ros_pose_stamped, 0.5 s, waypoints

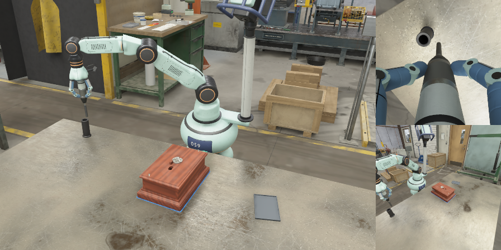R 293 -549 261, -5 2 -100, 82 57 -3, 29, tips 0 -23 145, 22 13 145, -17 9 143. Base. Camera 1558 566 907, -82 -34 -45, -39 92 2
pose: {position: {x: 0.2935, y: -0.5488, z: 0.2613}, orientation: {x: -0.465, y: -0.885, z: 0.003, w: 0.025}}
gripper: {position: 0.0293}
thumb: {thumb_x: 0.0000, thumb_y: -0.0235, thumb_z: 0.1448}
index: {index_x: 0.0215, index_y: 0.0129, index_z: 0.1452}
middle: {middle_x: -0.0168, middle_y: 0.0094, middle_z: 0.1433}
base: {forward: 0.0000, left: 0.0000, turn_left: 0.000}

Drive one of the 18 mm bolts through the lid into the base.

pose: {position: {x: 0.3925, y: -0.3690, z: 0.2743}, orientation: {x: -0.328, y: -0.945, z: 0.000, w: 0.017}}
gripper: {position: 0.0144}
thumb: {thumb_x: 0.0010, thumb_y: -0.0061, thumb_z: 0.1371}
index: {index_x: -0.0027, index_y: -0.0037, index_z: 0.1302}
middle: {middle_x: 0.0032, middle_y: 0.0015, middle_z: 0.1323}
